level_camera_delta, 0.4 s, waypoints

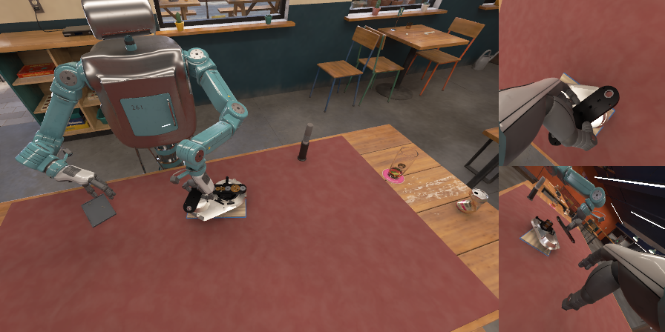R -518 655 506, 30 95 -11, 92 -32 -23, 75, tips 16 4 126, 23 91 128, 6 97 126. L -202 701 544, -54 82 19, -81 -57 12, 27, tips 16 -18 107, 16 -75 107, 6 -45 63. Base. Camera 850, 0 71 70, 100 -1 0

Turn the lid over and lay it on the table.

R554494502502528488499t500502500i501503498m500499500 L337505489509522546485t500494499i500507498m500500501
